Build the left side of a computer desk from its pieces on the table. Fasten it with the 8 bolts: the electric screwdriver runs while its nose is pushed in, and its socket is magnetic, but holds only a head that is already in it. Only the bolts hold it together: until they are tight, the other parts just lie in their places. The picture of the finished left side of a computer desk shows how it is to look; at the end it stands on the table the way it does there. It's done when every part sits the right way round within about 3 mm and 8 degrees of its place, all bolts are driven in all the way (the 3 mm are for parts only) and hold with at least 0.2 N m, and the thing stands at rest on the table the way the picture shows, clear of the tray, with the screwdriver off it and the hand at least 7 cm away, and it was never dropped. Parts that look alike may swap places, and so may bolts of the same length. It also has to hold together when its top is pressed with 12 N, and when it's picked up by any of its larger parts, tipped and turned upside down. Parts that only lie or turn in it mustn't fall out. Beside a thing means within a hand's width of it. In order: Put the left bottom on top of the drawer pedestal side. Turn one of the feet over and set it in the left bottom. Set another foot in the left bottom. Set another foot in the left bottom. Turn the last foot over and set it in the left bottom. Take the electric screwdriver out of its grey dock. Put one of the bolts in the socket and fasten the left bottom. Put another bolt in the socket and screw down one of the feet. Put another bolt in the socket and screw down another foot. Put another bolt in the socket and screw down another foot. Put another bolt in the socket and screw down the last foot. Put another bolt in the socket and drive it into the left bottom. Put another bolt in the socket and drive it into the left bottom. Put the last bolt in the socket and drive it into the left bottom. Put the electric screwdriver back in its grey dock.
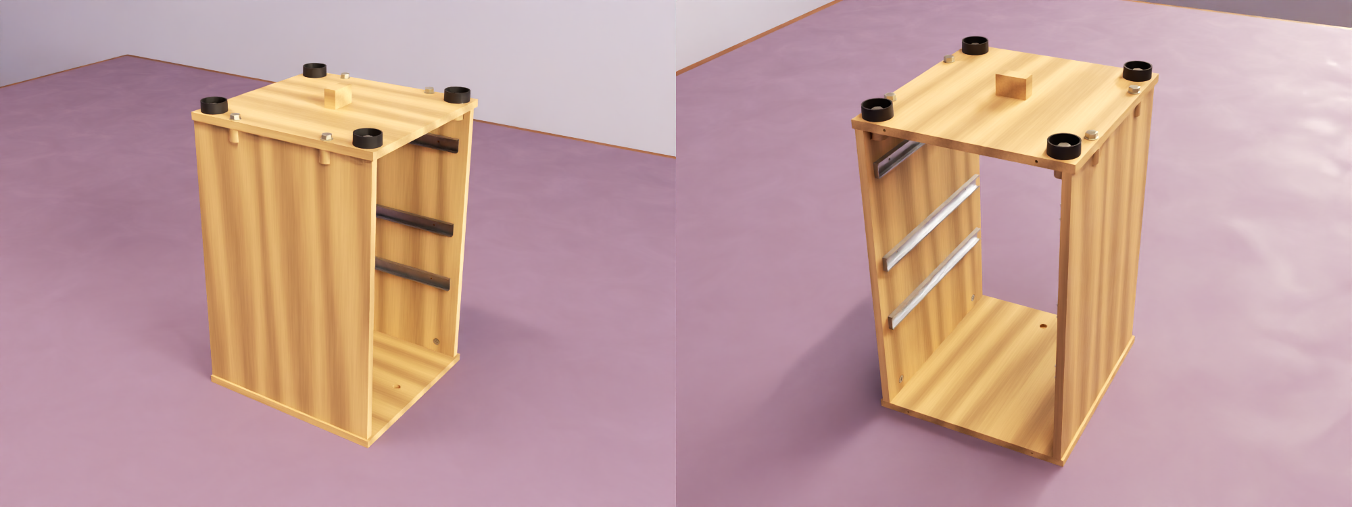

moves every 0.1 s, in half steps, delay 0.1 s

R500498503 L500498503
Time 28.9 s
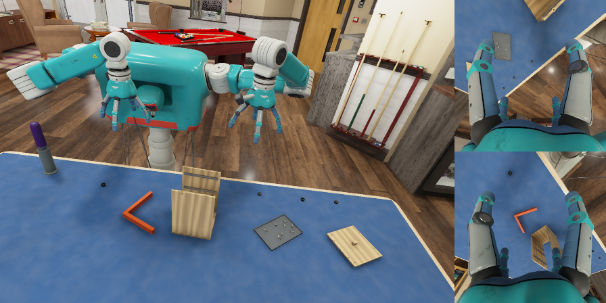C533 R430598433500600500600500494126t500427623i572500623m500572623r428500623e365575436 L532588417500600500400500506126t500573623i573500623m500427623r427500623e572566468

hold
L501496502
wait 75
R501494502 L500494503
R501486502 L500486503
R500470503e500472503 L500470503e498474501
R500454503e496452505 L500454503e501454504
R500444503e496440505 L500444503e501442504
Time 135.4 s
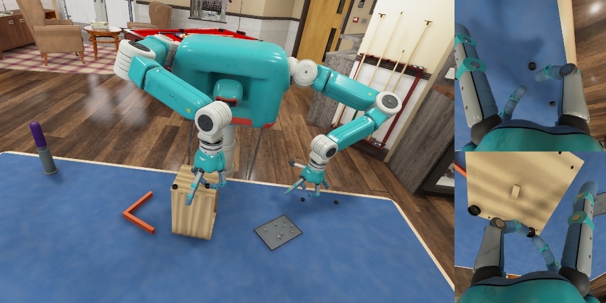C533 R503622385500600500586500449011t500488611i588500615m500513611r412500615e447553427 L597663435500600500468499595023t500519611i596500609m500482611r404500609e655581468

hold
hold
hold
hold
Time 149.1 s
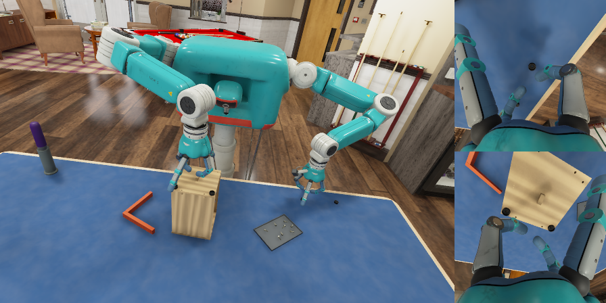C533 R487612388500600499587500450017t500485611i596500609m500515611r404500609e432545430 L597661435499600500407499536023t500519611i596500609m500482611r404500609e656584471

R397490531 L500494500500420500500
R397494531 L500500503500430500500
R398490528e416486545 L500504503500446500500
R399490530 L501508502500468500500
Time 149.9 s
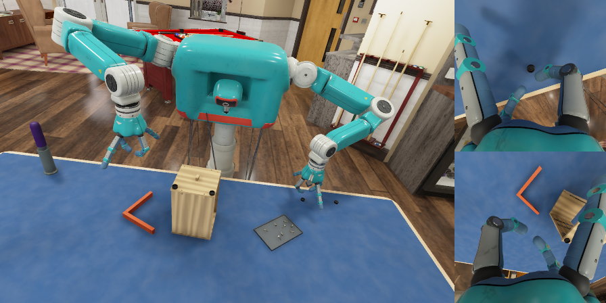C533 R443609401500600499587500450017t500485611i596500609m500515611r404500609e394540449 L597663435500600500404500471023t500519611i596500609m500482611r404500609e655588473

R412490528
R436492521
R460496513
R482496506
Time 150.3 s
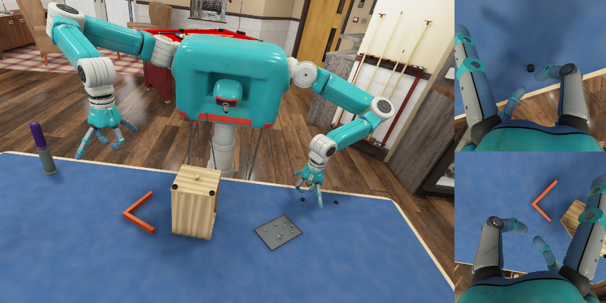C533 R426608406500600500587500450017t500485611i596500609m500515611r404500609e383539462 L597663435500600500404500471023t500519611i596500609m500482611r404500609e655588473

hold
hold
hold
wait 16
L500500500
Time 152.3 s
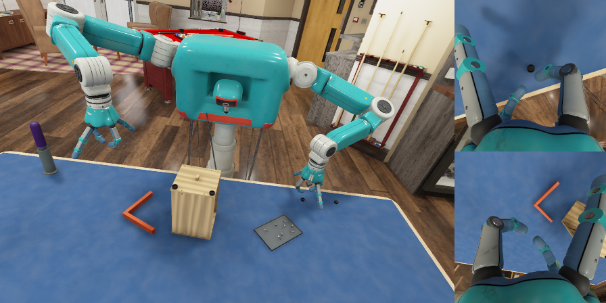C533 R425608406500600500587500450017t500485611i596500609m500515611r404500609e382539463 L597663435500600500404500471023t500519611i596500609m500482611r404500609e655588473

L501506502
L500514503
L498526504
L500534503
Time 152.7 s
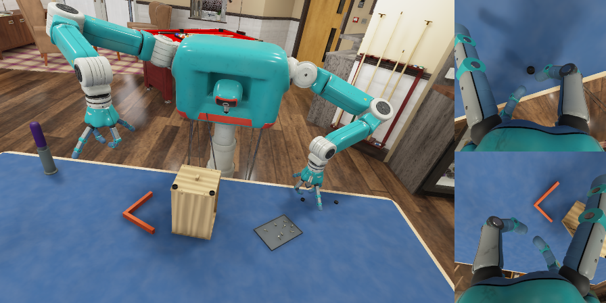C533 R425608406500600500587500450017t500485611i596500609m500515611r404500609e382539463 L597667435500600500404500471023t500519611i596500609m500482611r404500609e655591474

L501536504
L501530504
L500522503
L500514500
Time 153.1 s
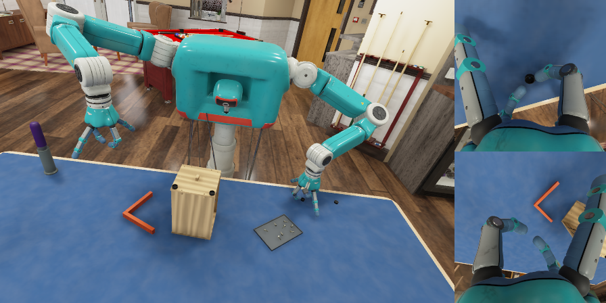C533 R425608406500600500587500450017t500485611i596500609m500515611r404500609e382539463 L597674436500600500404500471023t500519611i596500609m500482611r404500609e653595475

L500508500
L500504500
hold
hold
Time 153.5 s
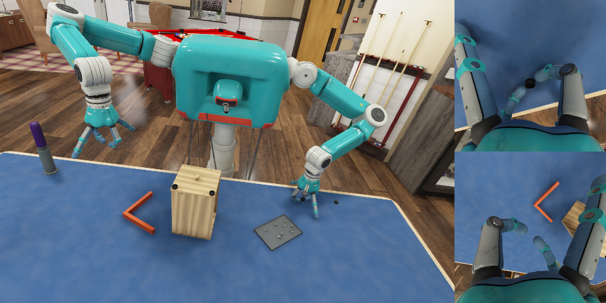C533 R425608406500600500587500450017t500485611i596500609m500515611r404500609e382539463 L597675436500600500404500471023t500519611i596500609m500482611r404500609e653596475

hold
hold
Lt500501501m500500501
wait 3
L500494503
L500490503t500498501m500502501
L501490502t500495500m500505500
Lt500495500m500506500
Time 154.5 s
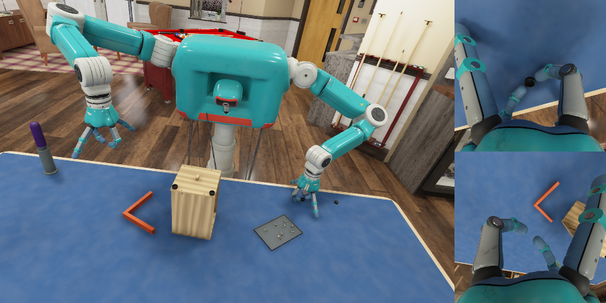C533 R425608406500600500587500450017t500485611i596500609m500515611r404500609e382539463 L597674436500600500404500471020t500517612i596500609m500483612r404500609e653595475

Lt500495499m500506499
Lt500495500m500506500
Lt500495500m500506500
Lt500499499m500503498
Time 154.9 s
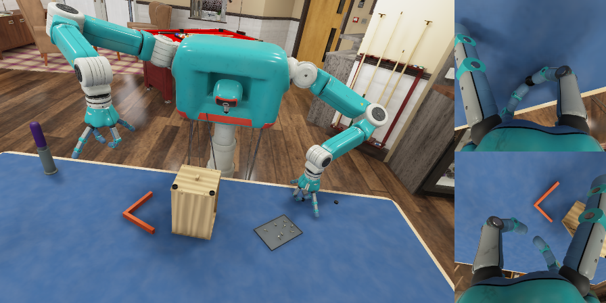C533 R425608406500600500587500450017t500485611i596500609m500515611r404500609e382539463 L597674436500600500404500472011t500512612i596500609m500487613r404500609e653595475

Li498500501r503500502
Li497500502m500503496r504500503
Li497500502r505500504
Lm500502498
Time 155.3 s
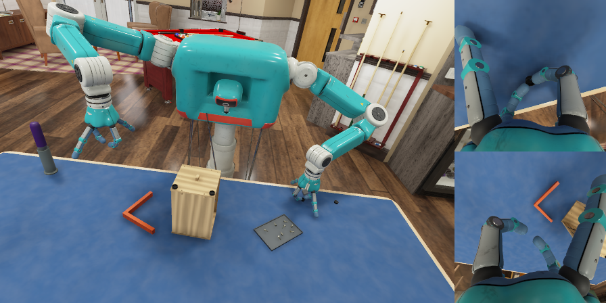C533 R425608406500600500587500450017t500485611i596500609m500515611r404500609e382539463 L597674436500600500404500471011t500513611i592500612m500488611r407500611e653595475

Li501500499m500502499r503500503
Lr503500502
hold
Lr501500500
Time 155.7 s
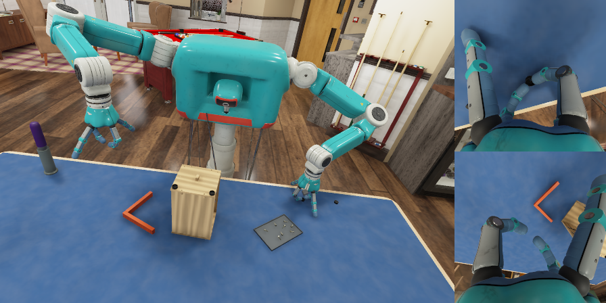C533 R425608406500600500587500450017t500485611i596500609m500515611r404500609e382539463 L597674436500600500404500471011t500513611i589500615m500488611r412500615e653595475

Lr501500500
hold
hold
Lr499500500
Lr499500500
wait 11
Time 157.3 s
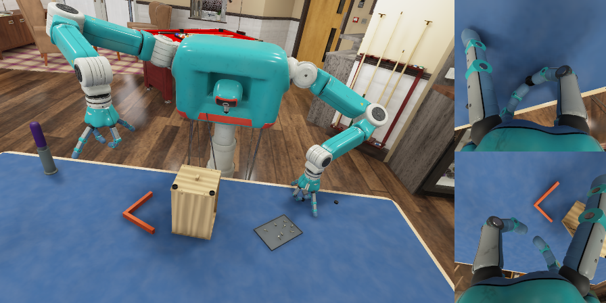C533 R425608406500600500587500450017t500485611i596500609m500515611r404500609e382539463 L597674436500600500404500471011t500513611i589500615m500488611r412500615e653595475

hold
Lt500499499
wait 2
L498490501
L496482501
L484468494
L467452489
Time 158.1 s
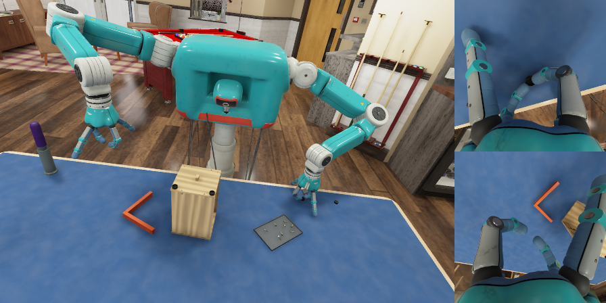C533 R425608406500600500587500450017t500485611i596500609m500515611r404500609e382539463 L597672436500600500404500471011t500513611i589500615m500488611r412500615e653594474

L447438484
L429432479
L421432478
L418432477
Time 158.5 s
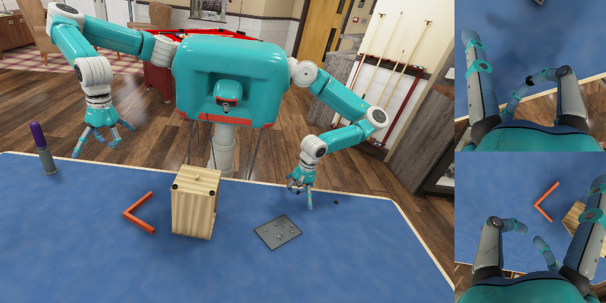C533 R425608406500600500587500450017t500485611i596500609m500515611r404500609e382539463 L586661432500600500404500471011t500513611i589500615m500488611r412500615e649597466

L418430477500498500500
L421430478
L421430478e433486413
L419432476e435454404
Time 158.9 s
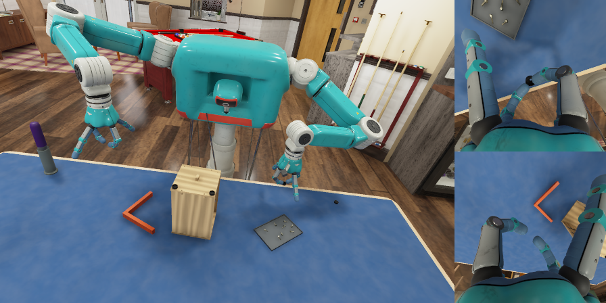C533 R425608406500600500587500450017t500485611i596500609m500515611r404500609e382539463 L566645427500600500404500471011t500513611i589500615m500488611r412500615e633599445

L418436477e431434406
L414442475e425438418
L408452474e416446430
L403462473
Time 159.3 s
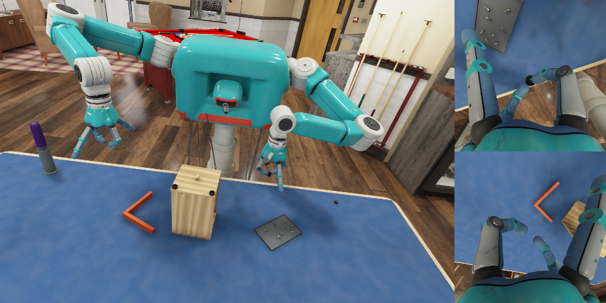C533 R425608406500600500587500450017t500485611i596500609m500515611r404500609e382539463 L548632421500600500404500471011t500513610i589500615m500488611r412500615e617587427

L402468472
L400470473e403464461
L402470472
L403468473
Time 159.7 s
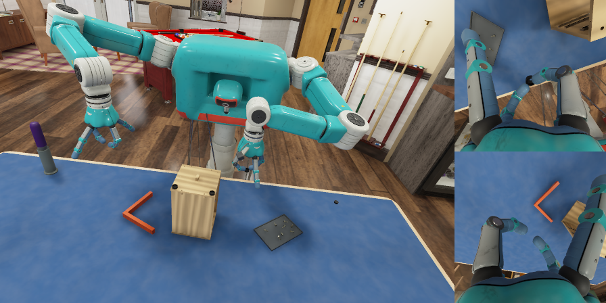C533 R425608406500600500587500450017t500485611i596500609m500515611r404500609e382539463 L529627415500600500404500471011t500513610i589500615m500488611r412500615e601582420

L413476478
L430484481
L454494486
L477502495
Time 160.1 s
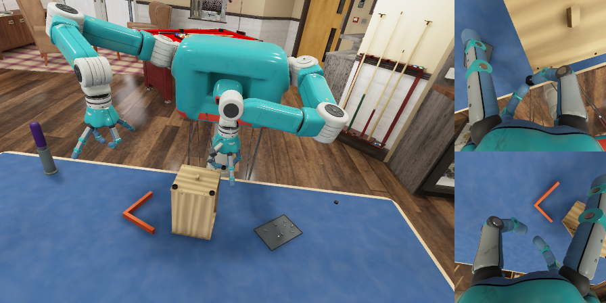C533 R424608406500600500587500450017t500485611i596500609m500515611r404500609e382539463 L509622410500600500404500471011t500513610i589500615m500488611r412500615e580577416

L492504499
hold
hold
hold
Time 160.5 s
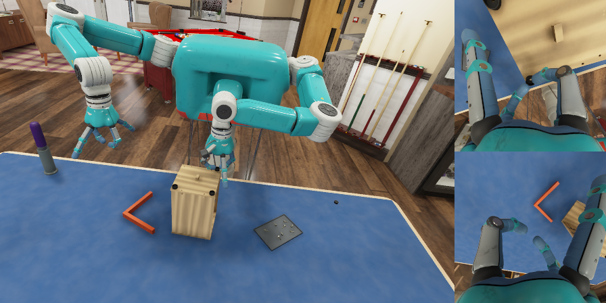C533 R425608406500600500587500450017t500485611i596500609m500515611r404500609e382539463 L507623409500600500404500471011t500513610i589500615m500488611r412500615e578577417

hold
hold
hold
hold
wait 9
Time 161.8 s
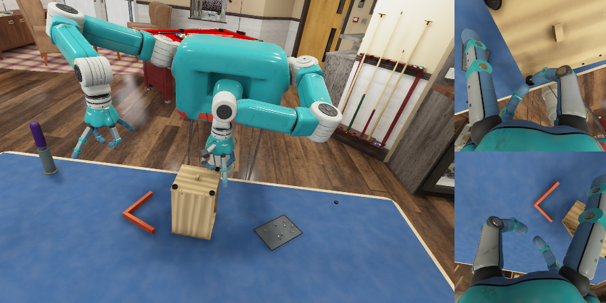C533 R425608406500600500587500450017t500485611i596500609m500515611r404500609e382539463 L507623409500600500404500471011t500513610i589500615m500488611r412500615e579577417

hold
Lm500502499
hold
L501498502
L502502503
L502504503
L502506503
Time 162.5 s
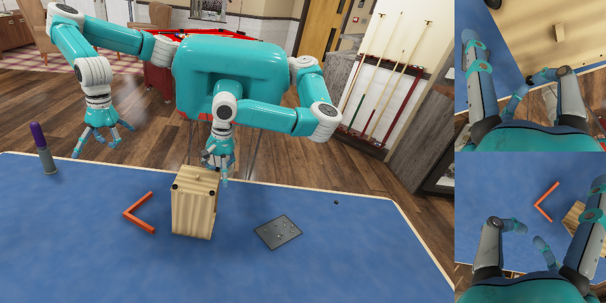C533 R425608406500600500587500450017t500485611i596500609m500515611r404500609e382539463 L507624409500600500404500471011t500513610i589500615m500488611r412500615e579578417

L501504502
L501500502
hold
hold
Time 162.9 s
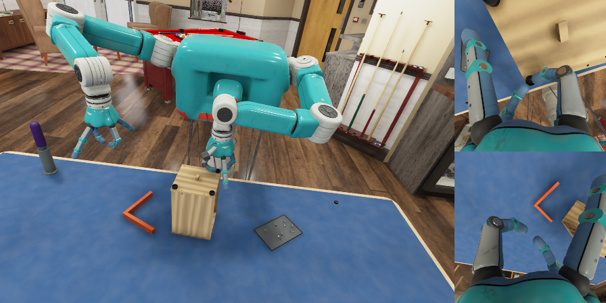C533 R425608406500600500587500450017t500485611i596500609m500515611r404500609e382539463 L508625409500600500404500471011t500513610i589500615m500488611r412500615e579578417

hold
hold
hold
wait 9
Lt500499500i502500498
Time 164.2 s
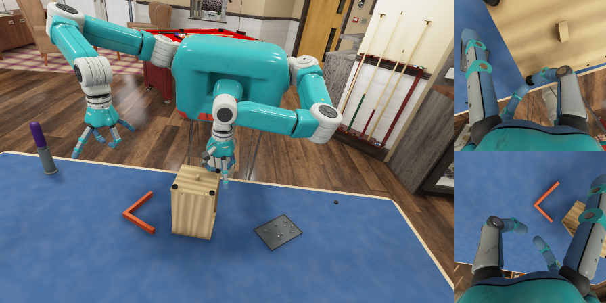C533 R425608406500600500587500450017t500485611i596500609m500515611r404500609e382539463 L508625409500600500404500471011t500513610i589500615m500488611r412500615e579578417

Lt500499500i501500500m500501500
Lt500501500m500499500
Lt500503500i501500499m500497500
hold
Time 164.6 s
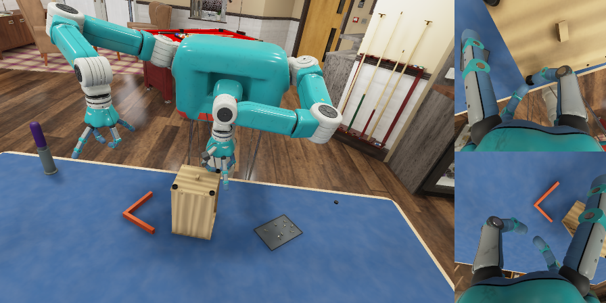C533 R425608406500600500587500450017t500485611i596500609m500515611r404500609e382539463 L508625409500600500404500471012t500514611i589500615m500488611r412500615e579578417

Lt500501500i504500497m500497500r497500497
Li505500496r494500496
Li506500495r494500495
Lr495500496
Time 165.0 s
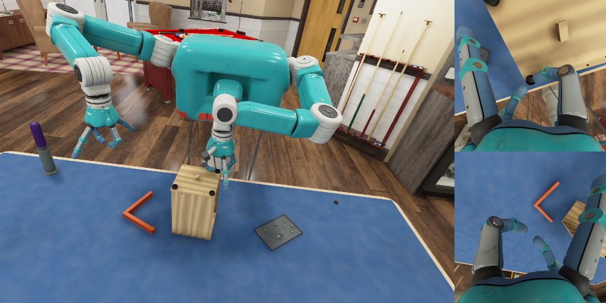C533 R425608406500600500587500450017t500485611i596500609m500515611r404500609e382539463 L508625409500600500404500471016t500515611i593500612m500485611r407500611e579578417

Lt500501500i503500497
Lr498500498
hold
Li501500499
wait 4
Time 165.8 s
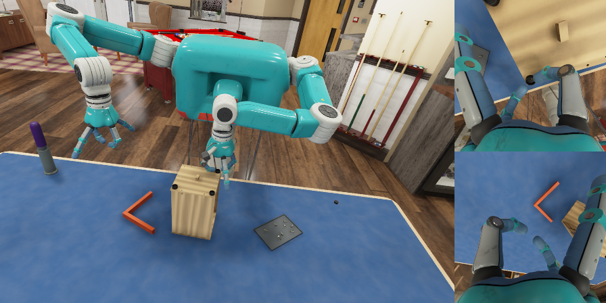C533 R425608406500600500587500450017t500485611i596500609m500515611r404500609e382539463 L508625409500600500404500471017t500516611i596500608m500485611r404500608e579578417

hold
hold
hold
hold
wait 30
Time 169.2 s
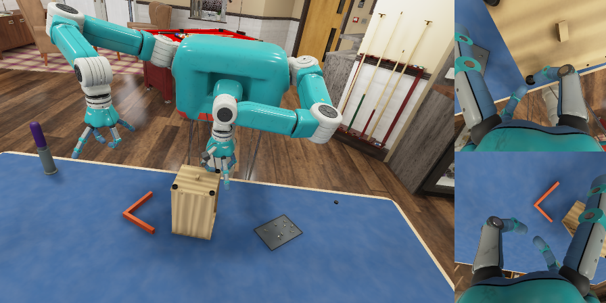C533 R425608406500600500587500450017t500485611i596500609m500515611r404500609e382539463 L508625409500600500404500471017t500516611i596500608m500485611r404500608e579578417

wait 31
L500494500
L500490500t500501500m500498500
L504478502500498500500t500503500m500496500
L508464504500494500500
L527460508500486500500
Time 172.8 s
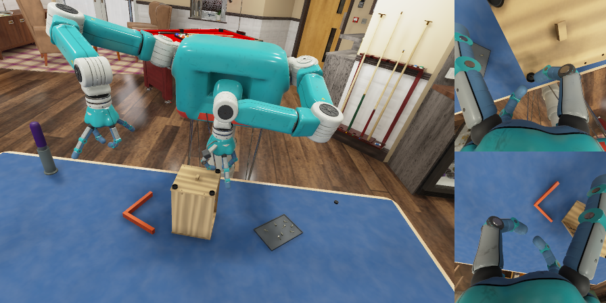C533 R425608406500600500587500450017t500485611i596500609m500515611r404500609e382539463 L508623409500600500405500470021t500517611i596500608m500483611r404500608e580577417

L554464513500478500500e551478496
L579476518500472500500e578468499
L595488521500468500500
L602494523500468500500
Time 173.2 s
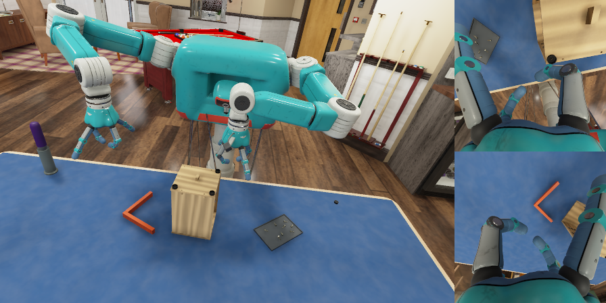C533 R425608406500600500587500450017t500485611i596500609m500515611r404500609e382539463 L524617412500600499413499451024t500518611i596500608m500481611r404500608e596571417

L606498525502468499500
L605498524502468499500
L605498524502468499500
L605496524502468499500
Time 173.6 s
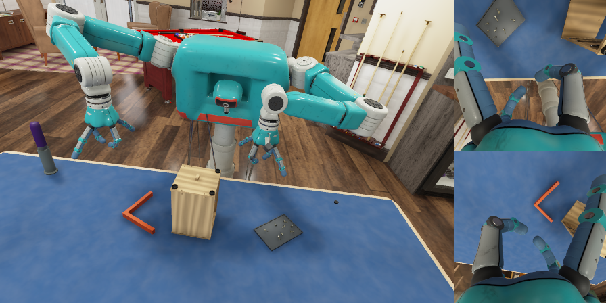C533 R425608406500600500587500450017t500485611i596500609m500515611r404500609e382539463 L547617417500600500428500431024t500518611i596500608m500481611r404500608e618572424

L604496522500468500500
L602496523500468500500
L603496525502468499500
L603496525502468499500
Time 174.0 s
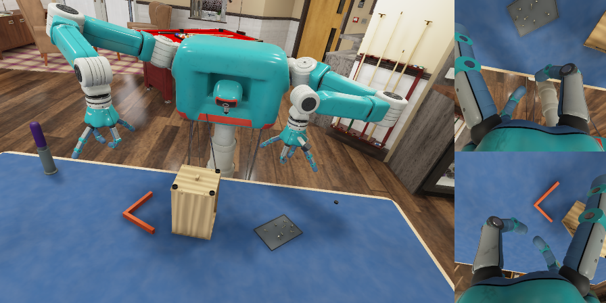C533 R425608406500600500587500450017t500485611i596500609m500515611r404500609e382539463 L569617422500600500446500416024t500518611i596500608m500481611r404500608e640568440

L605498524499468498500
L601504522499468498500
L598510521500466500500
L590528520500468500500
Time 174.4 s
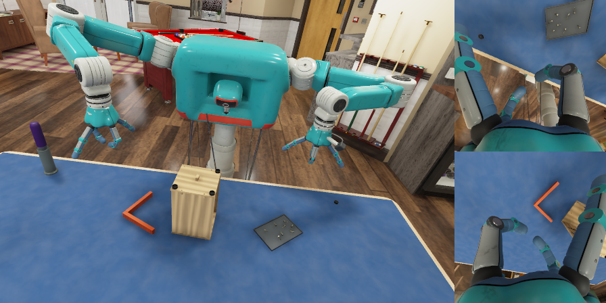C533 R425608406500600500587500450017t500485611i596500609m500515611r404500609e382539463 L589618426500600500466500406024t500518611i596500608m500481611r404500608e652561456

L582548518502468499500
L575564516502468499500
L571572514500468500500
L569574515500468500500
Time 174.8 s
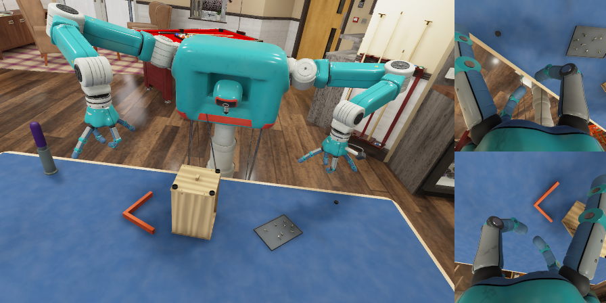C533 R425608406500600500587500450017t500485611i596500609m500515611r404500609e382539463 L606630430500600501490501401024t500518611i596500608m500481611r404500608e658553473

L569574518500466500500
L570574516499466498500
L572576515499468498500
L564574514500470500500
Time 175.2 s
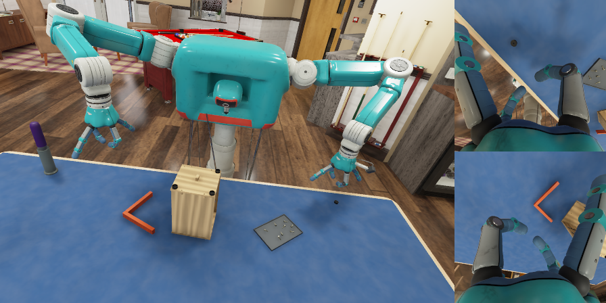C533 R425608406500600500587500450017t500485611i596500609m500515611r404500609e382539463 L622647433500600501515501401024t500518611i596500608m500481611r404500608e659553479

L552568512500474500500
L537554511499482498500
L520536508497490500500
L507516503
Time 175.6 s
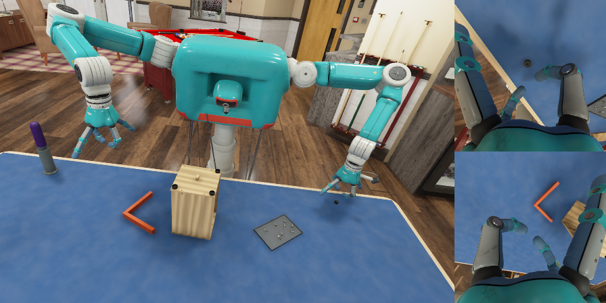C533 R425608406500600500587500450017t500485611i596500609m500515611r404500609e382539463 L632662435500600500532500405024t500518611i596500608m500481611r404500608e660558480

L501504502500500500500
hold
hold
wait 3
L501496502
